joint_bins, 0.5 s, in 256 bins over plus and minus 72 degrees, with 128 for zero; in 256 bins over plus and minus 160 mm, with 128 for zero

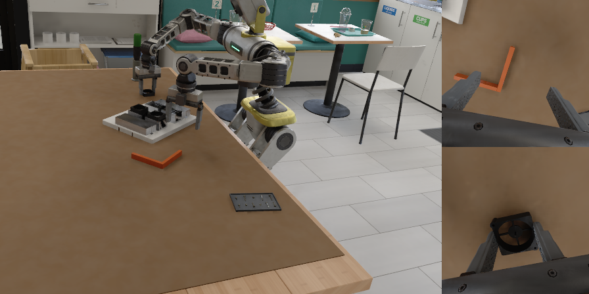R joints 97 77 -119 111 -96 69 115, 367 -373 20, 0 0 -100, 99 16 0, 52. L joints 112 60 -112 110 -81 83 -86, 415 272 150, 0 0 -100, -73 69 0, 100. Torso joints 340. Base. Camera 946 1704 818, -39 -81 -44, -92 38 11

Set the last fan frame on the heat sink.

133 120 135 142 131 139 112 97 128 161 125 135 117 132 122 233 132 128 128 128
